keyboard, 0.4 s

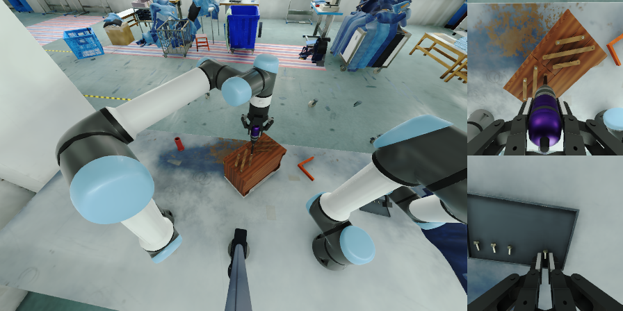R 736 828 340, 0 100 0, -100 0 10, 8. L 96 487 502, -1 100 -1, 99 1 -15, 35. Camera 856, 0 80 60, 100 0 0

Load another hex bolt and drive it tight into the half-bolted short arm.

R> x8 L> f2 w1 x10
